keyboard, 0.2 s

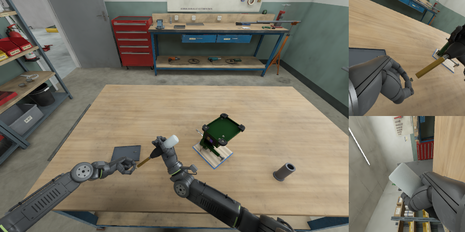R -63 438 320, -64 -76 16, -3 22 97, 0, tips 15 43 98, 17 45 104, 4 35 100, -11 40 102, -24 56 92. L -172 591 273, 86 47 -20, -7 -27 -96, 0, tips 15 -33 90, 16 -44 91, 6 -37 54, -8 -36 48, -18 -34 44. Base. Camera 670, 0 69 72, 100 0 0

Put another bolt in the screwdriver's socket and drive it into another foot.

R> a1 f1 s1 L> d1
